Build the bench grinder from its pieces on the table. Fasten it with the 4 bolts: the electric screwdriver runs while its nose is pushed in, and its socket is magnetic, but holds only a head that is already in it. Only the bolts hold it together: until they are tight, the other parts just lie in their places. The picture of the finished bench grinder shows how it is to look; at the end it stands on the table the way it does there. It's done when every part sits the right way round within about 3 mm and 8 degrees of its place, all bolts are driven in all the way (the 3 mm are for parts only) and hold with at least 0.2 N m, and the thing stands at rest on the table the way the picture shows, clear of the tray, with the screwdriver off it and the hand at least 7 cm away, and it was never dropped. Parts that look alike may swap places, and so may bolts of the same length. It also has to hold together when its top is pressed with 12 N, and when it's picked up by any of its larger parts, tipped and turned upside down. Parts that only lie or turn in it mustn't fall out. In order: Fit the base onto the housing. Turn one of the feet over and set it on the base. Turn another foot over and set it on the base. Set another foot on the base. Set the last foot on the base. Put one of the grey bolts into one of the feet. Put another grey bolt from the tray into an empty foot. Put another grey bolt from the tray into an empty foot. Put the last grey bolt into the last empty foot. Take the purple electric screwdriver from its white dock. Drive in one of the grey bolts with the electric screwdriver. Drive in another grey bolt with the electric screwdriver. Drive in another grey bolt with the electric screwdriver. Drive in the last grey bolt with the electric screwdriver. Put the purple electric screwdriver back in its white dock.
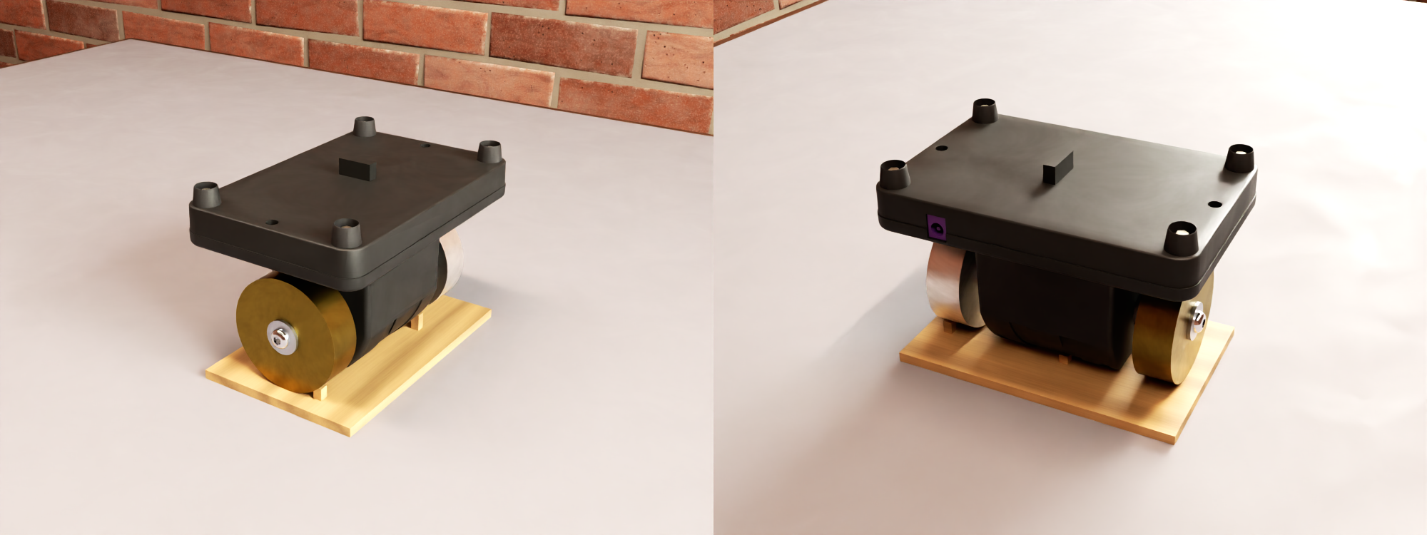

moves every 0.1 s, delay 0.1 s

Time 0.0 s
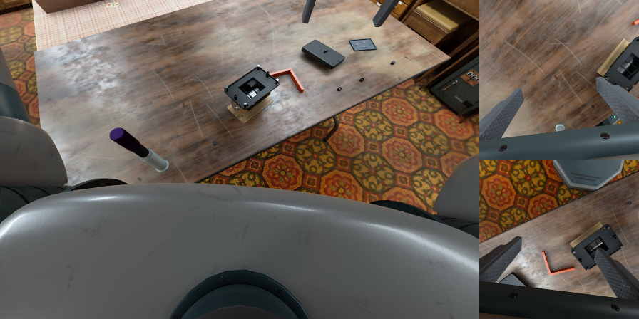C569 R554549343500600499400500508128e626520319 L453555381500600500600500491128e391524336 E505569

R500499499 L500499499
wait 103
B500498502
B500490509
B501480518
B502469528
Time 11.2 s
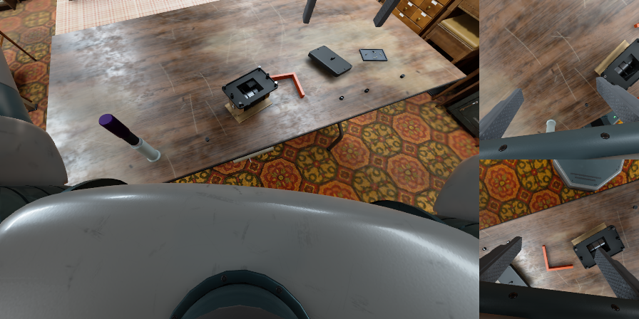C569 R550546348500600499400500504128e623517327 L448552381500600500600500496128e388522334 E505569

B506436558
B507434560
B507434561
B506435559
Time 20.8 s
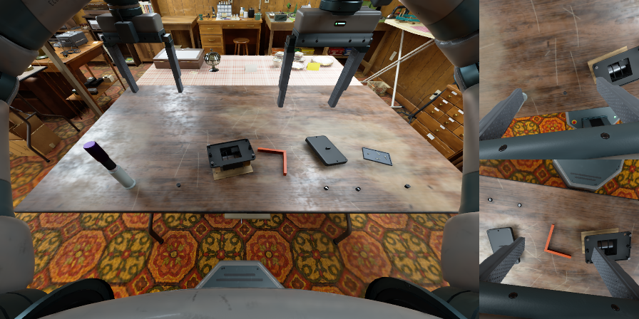C550 R541557340500600499400500501118e614526321 L436562369500600500600500500128e378531319 E500550

R528526515500516502500e531492475
R533533519499520502488e532492472
R537538523499523502500e532501474
R540541524499524502488
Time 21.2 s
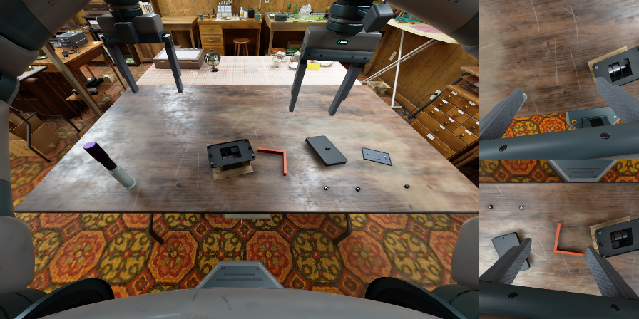C550 R551567346498600498403499522095e627524311 L436562369500600500600500500128e378531319 E500550

R542541524499525502500
R542541524499526502488
R542541524499526502500
R542541524499525502488
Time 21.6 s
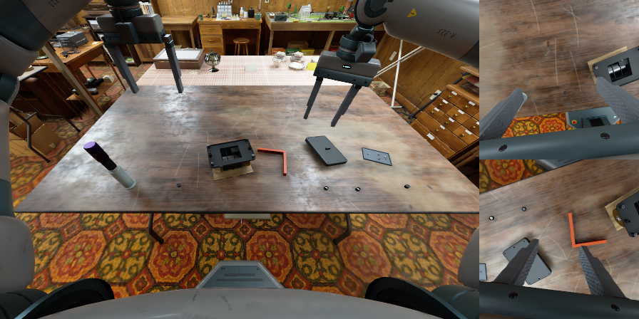C550 R565582355495600497414497551071e635532305 L436562369500600500600500500128e378531319 E500550

R542541523499525502500e516522488
R541541523499525501488
R540541523498525501500
R540541524498525501489
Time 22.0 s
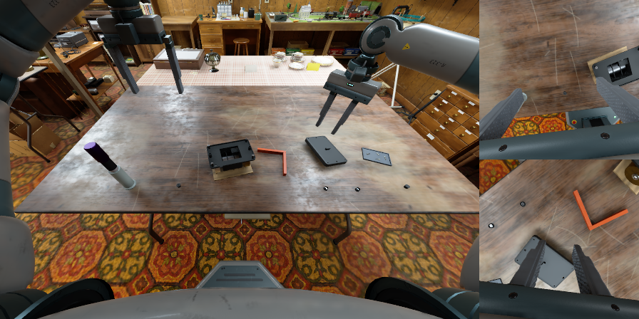C550 R577595362492600497430497572047e640538302 L436562369500600500600500500128e377531319 E500550

R540540524498525501500
R539539522498524501493
R535535519498522501500
R530530517498518501497
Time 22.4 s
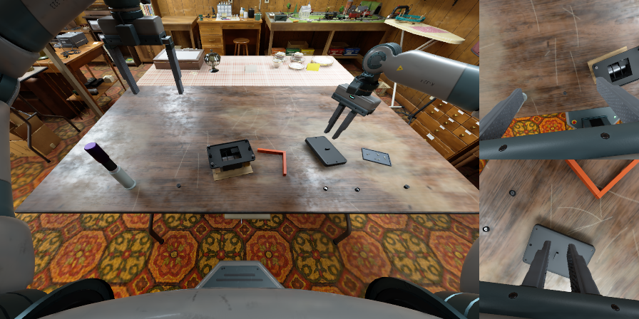C550 R593611372489599496458499591029e642547299 L436563369500600500600500500128e377532319 E500550

R522521512499514500500
R514514508500509500500
R507507504500505500500
hold
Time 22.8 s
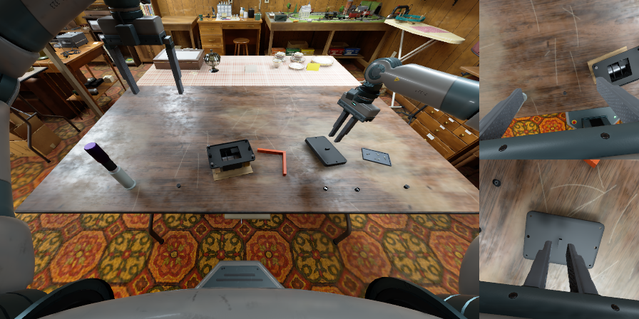C551 R602619378487599496473501596026e644550302 L438563372500600500600500500128e379532322 E500550

hold
hold
hold
hold
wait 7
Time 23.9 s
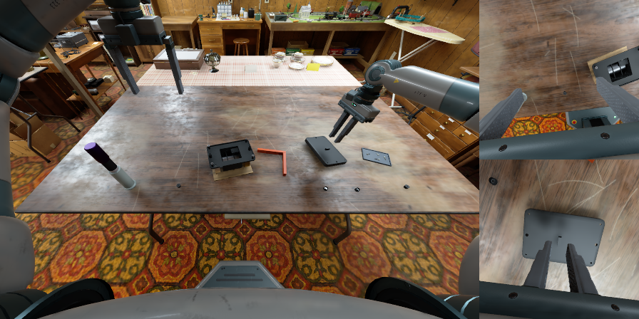C550 R601620376487599496474501596026e642550300 L436563369500600500600500500128e377531319 E500550

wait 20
R500501499
R500507500
R500515500501500500503
R500524501
R500529500501500500495
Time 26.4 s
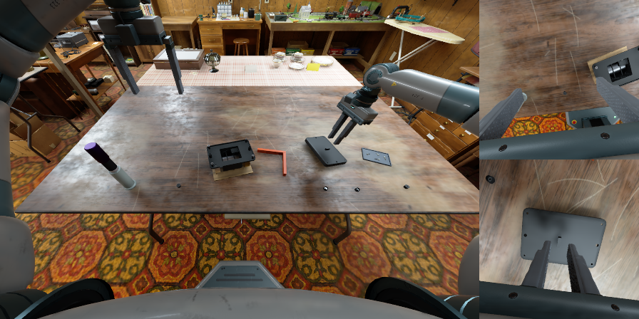C550 R601624377487599496473500596029e642552300 L436563369500600500600500500128e377531319 E500550

R499529500
R498525499
R497519499
R498513499
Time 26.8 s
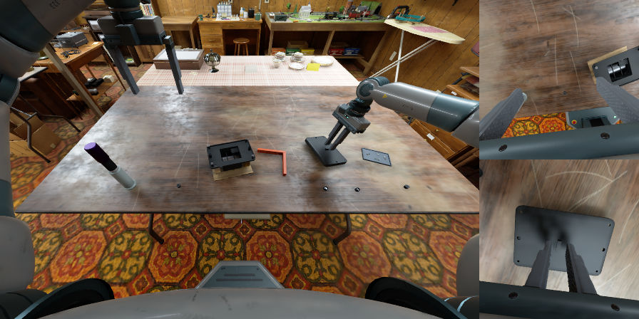C550 R601634377487599497473500596024e642556300 L436563369500600500600500500128e377531319 E500550

hold
R499502499
hold
R499499499500500500476
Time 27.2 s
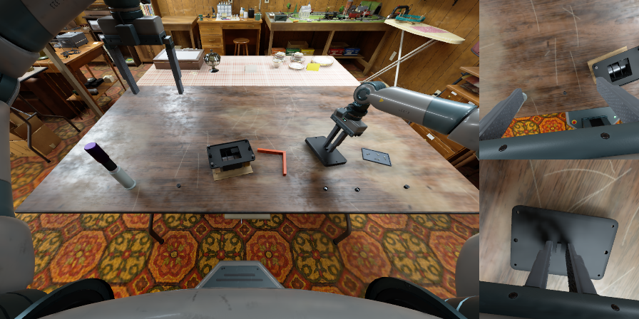C550 R601636377487599497473500596024e642557300 L436563369500600500600500500128e377531319 E500550

hold
hold
hold
R499496499
R499492499
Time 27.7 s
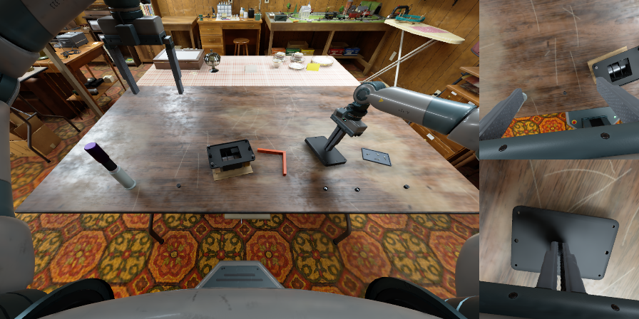C550 R600636377487599497474500596006e642557300 L436563369500600500600500500128e377532319 E500550

R499484499
R499475499
R499471499
R499474499
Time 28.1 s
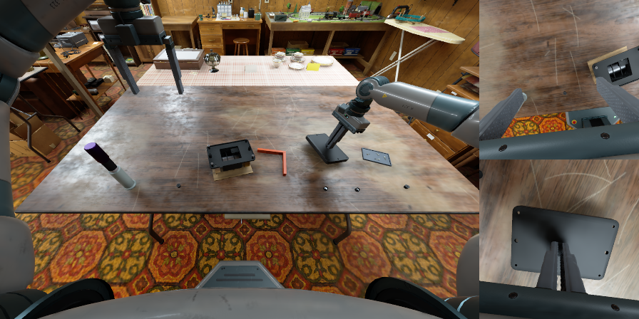C551 R602629379487599497474500597006e643555302 L438563372500600500600500500128e379532322 E500550

R500481500
hold
R500495500
hold
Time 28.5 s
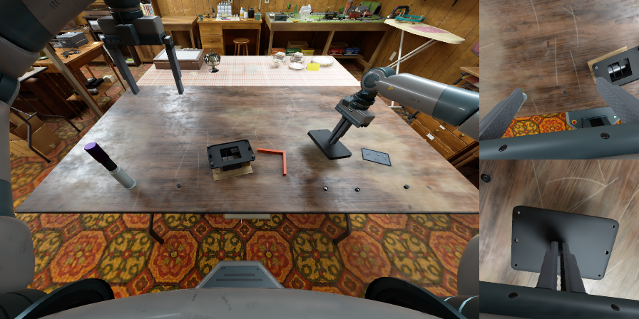C550 R601625377487599497474500596006e642553300 L436563369500600500600500500128e377531319 E500550

hold
R499498499
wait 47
R498498499500501499500 L499500498500500500497
R495497498500503499500 L499504496500499500500e498500499
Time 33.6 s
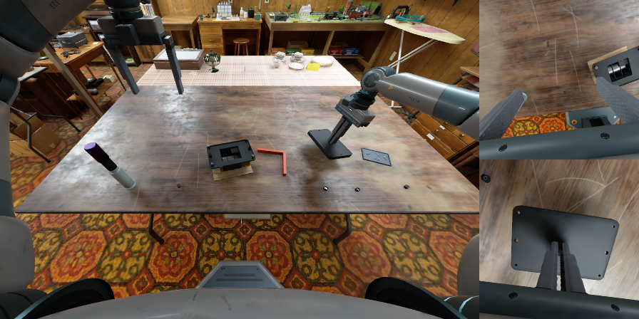C550 R600625377487599497474500597006e642553300 L436563369500600500600500500125e377531319 E500550

R490495497500507499500 L500510493500498500493e495499496
R481492495499512499500 L500518489500496500500e490499492
R471489494498518498500e492493510 L500527484500494500488e486498488
R461485493498524497500 L499537480500492500500e481495483
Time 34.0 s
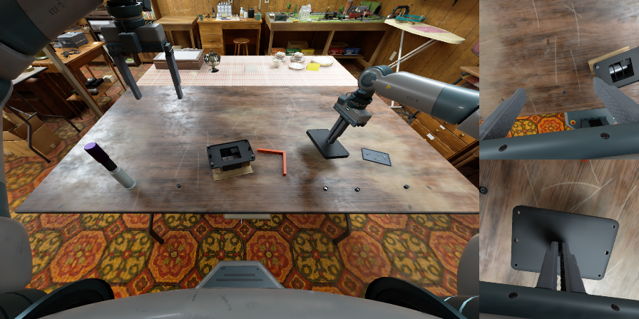C551 R596623379488599497487501599006e642552304 L438569369499600500600501504106e375531319 E500550

R453483492497529497500 L498546475500491499487e478496481
R448481490497532497500 L498550472500490499500
R446480489497534497500 L499553470500489499487
R445480490498535497500 L500554471500488499500e484523490
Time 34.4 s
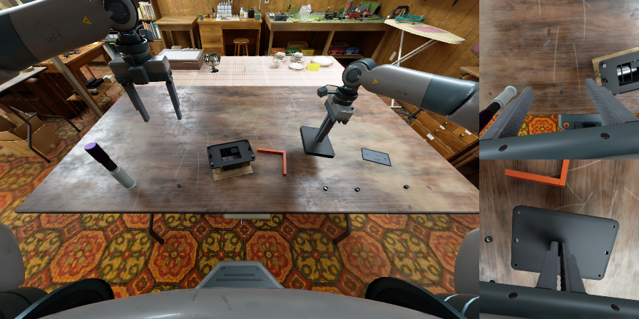C550 R578617373492600498523504597006e636547307 L436586357499600500599501516080e366532310 E500550

R445481490498535497500 L500554471500488499487
R445481490498535497500 L500553471500488500500
R446481490499535497500 L500553470500489500487
R447481491499535497500e466483525 L501555470500489500500
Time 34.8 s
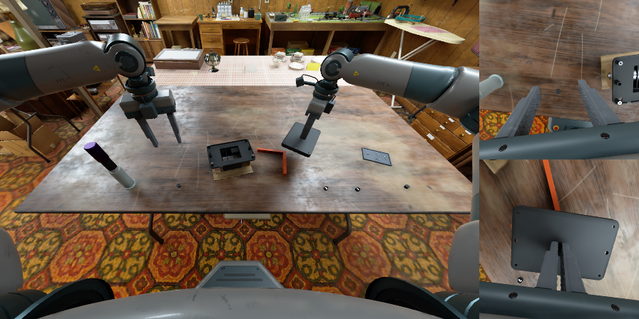C550 R561611371495600498557505582006e629544313 L436602349499600500596500528054e363538308 E500550

R448481491499535497500 L501555471500489499488
R448481491499534497500 L501553472500489499500e493525494
R450482491500533498500 L500549474500490499493
R456485492501528498500 L501541477500491500500
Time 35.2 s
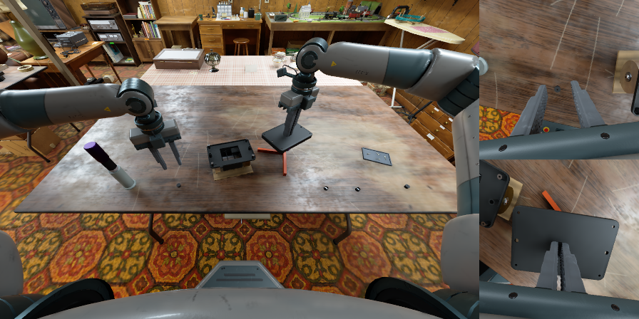C550 R541604368499600499588502548006e614536323 L436623338500600500591500542035e359549305 E500550

R465487493501523499500 L501533481500493500497
R475491495500516499500 L502523487500495500500
R484493497500511500500 L501515491500497500500
R492496498500506500500 L501507495500498500500
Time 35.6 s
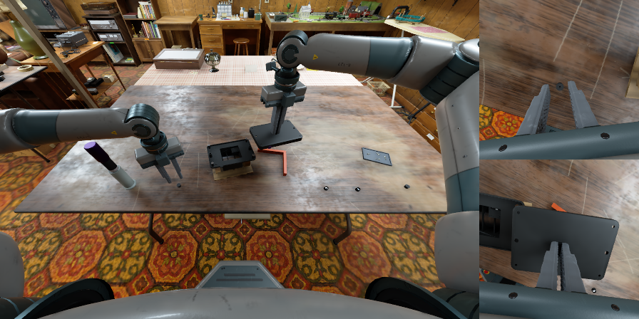C550 R531601366500600499596500527006e607533327 L437633333500600500587500548032e358554304 E500550

hold
hold
hold
hold
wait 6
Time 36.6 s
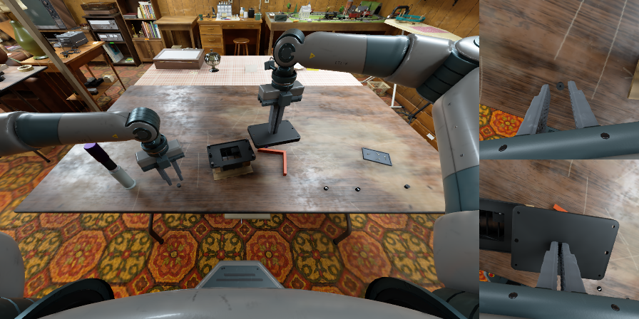C550 R530600366500600499597500525006e606533327 L437634333500600500587500549032e358555304 E500550

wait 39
R500499499
R496499498
R491499496500500499500
R482500494
R473500492
R461500488501500499500
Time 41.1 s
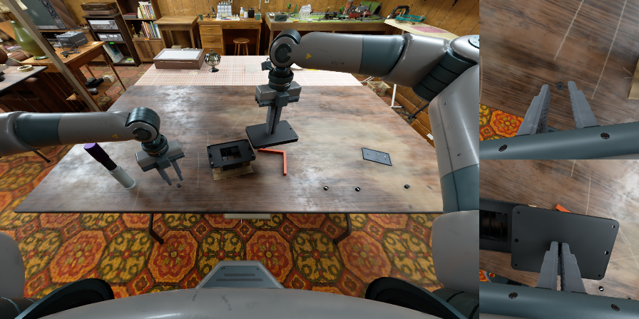C550 R526601365501600499597499525006e601532329 L437633333500600500587500549032e358555304 E500550

R451500486501500498500
R444499484501500498500
R442499484501500498500e445493515
R445501484501500498500
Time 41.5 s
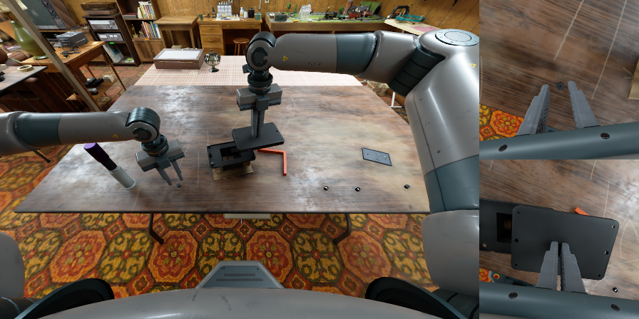C550 R509601361504600500597497524006e585530335 L436634333500600500587500549032e358555304 E500550

R450503484
R459507486
R468509489500500500500
R479511493
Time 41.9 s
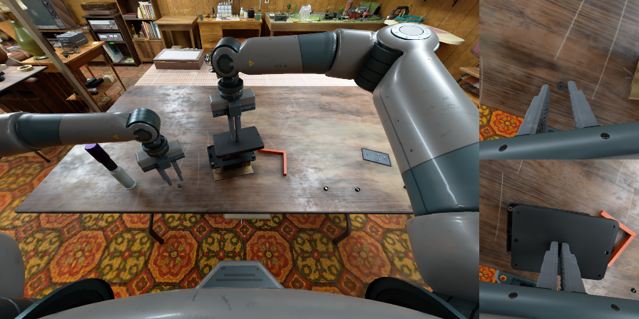C550 R493603356506600501597494525006e571531338 L437634333500600500587500549032e358555304 E500550

R489511495
R496510497501500500500
R500507498
hold
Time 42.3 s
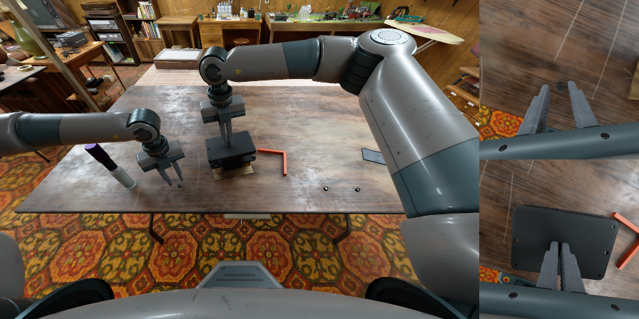C550 R488607355506600501597494524006e568533338 L437634333500600500587500549032e358555304 E500550

hold
hold
hold
hold
R501499499
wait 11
R500500500
R500502500
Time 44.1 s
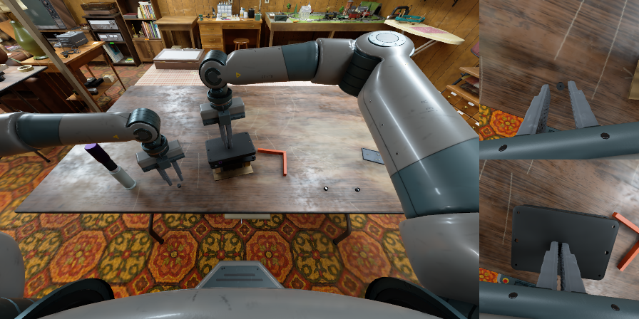C550 R488608354506600501597494524006e568533338 L437634333500600500587500549032e358555304 E500550

R501504500
R501504500
R501504500
R500504500
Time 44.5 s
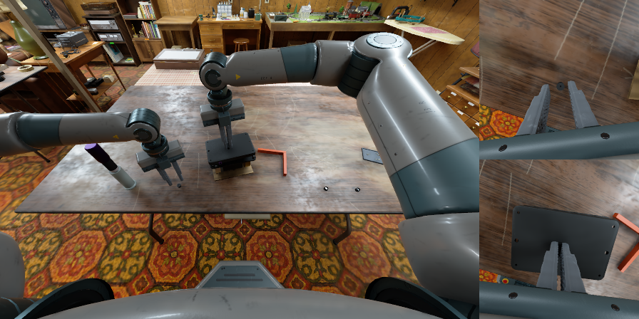C550 R488610355506600501597494524006e568534339 L437634333500600500587500549032e358555304 E500550

R500504499
R501504499
R503503499
R504501500
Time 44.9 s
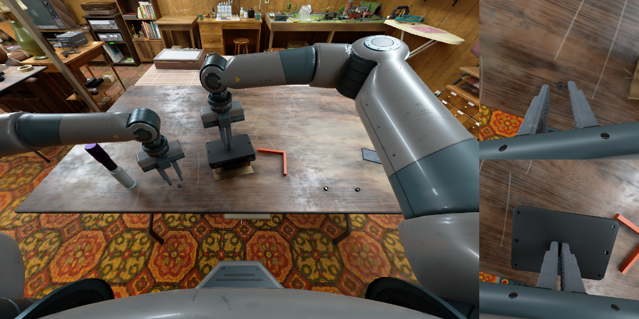C550 R488611355506600501597494524006e567535339 L437634333500600500587500549032e358555304 E500550

R504500500
R503500499
R502501498499500501500
R501501498499500502500
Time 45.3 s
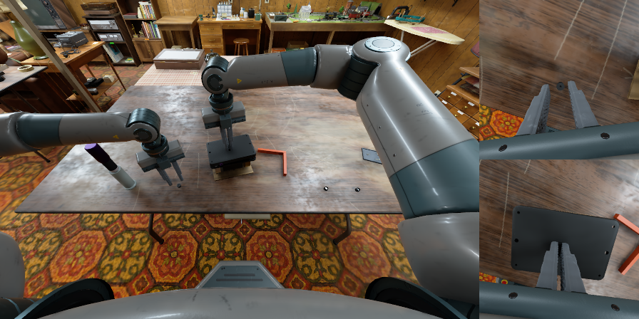C550 R489612355506600501597494524006e568536339 L437634333500600500587500549032e358555304 E500550

R501502499499500503500
R501503499499500503500
R501503499499500503500
R500503499
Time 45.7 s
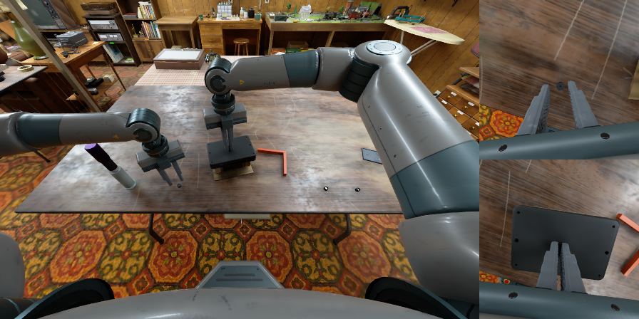C550 R489613355503600500597497524006e571537339 L437634333500600500587500549032e358555304 E500550

R500502499
R500502499
hold
R500501499500500500500
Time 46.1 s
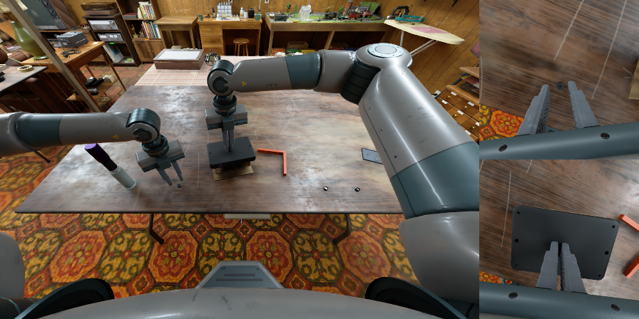C550 R489614355501600500597499525006e571538339 L437634333500600500587500549032e358555304 E500550

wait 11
R500501498
hold
R500501498500499500500
hold
hold
hold
hold
R500501498
hold
hold
hold
hold
hold
hold
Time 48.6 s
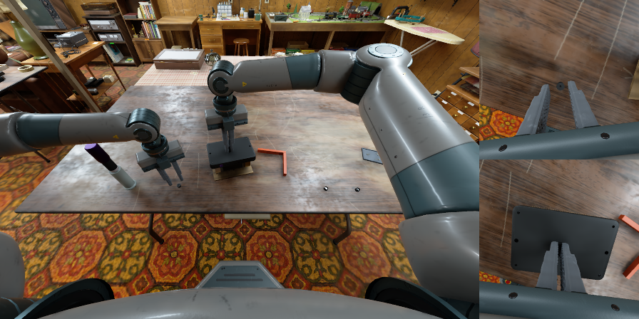C550 R489614355501600500597499525006e571538339 L437634333500600500587500549032e358555304 E500550

hold
hold
R500501498500500500515
R500501498500500500514
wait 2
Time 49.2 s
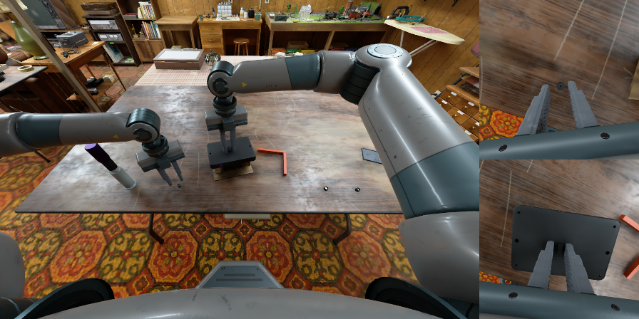C550 R489614355501600500597499525020e571538339 L437634333500600500587500549032e358555304 E500550

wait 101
L501501499500500500496
L502505498
L502511497500500500497
L503516497
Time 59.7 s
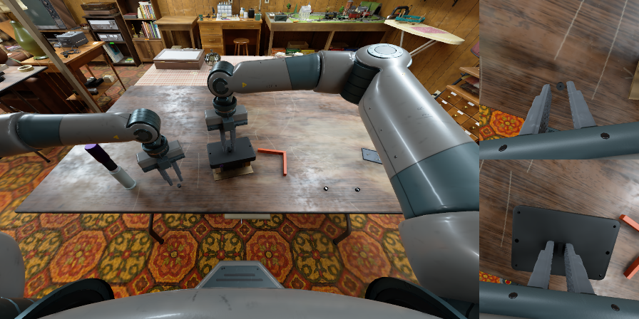C550 R489614355501600500597499525020e571538339 L437635333500600500587500549025e358556304 E500550

L503517497
L503514498
L502508499
hold
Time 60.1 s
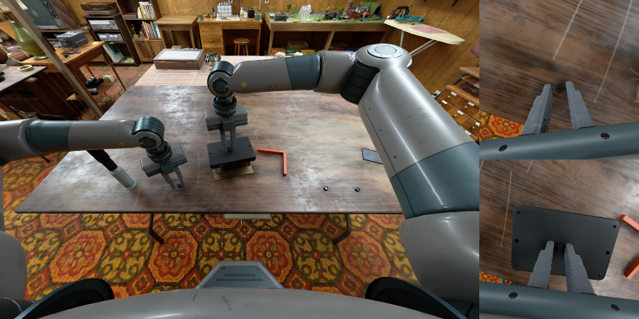C550 R489614355501600500597499525020e571538339 L438641332500600500587500549025e359559304 E500550

hold
hold
L501499499500500500485
hold
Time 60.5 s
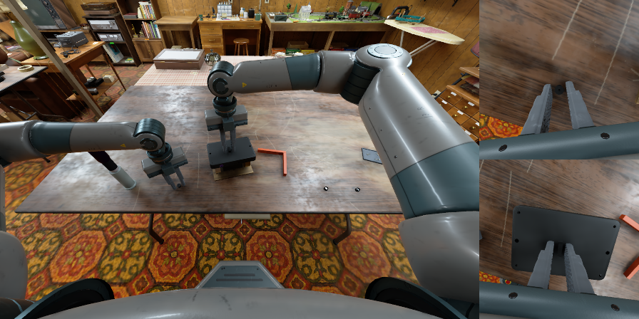C550 R489614355501600500597499525020e571538339 L438641332500600500587500549020e359559304 E500550

hold
hold
L501495499
L501489499500500500494
L501483499500500500504
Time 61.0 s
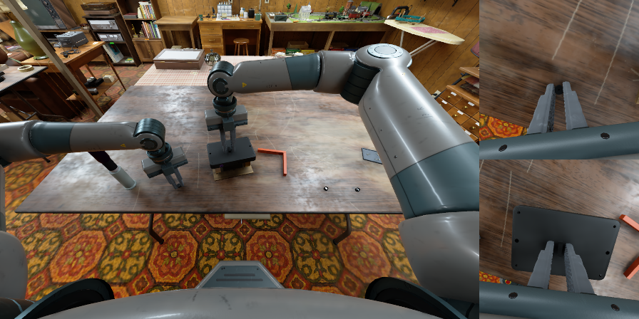C550 R489614355501600500597499525020e571538339 L438641332500600500587500549015e359559304 E500550

L501480499
L501483500
L501489499
hold
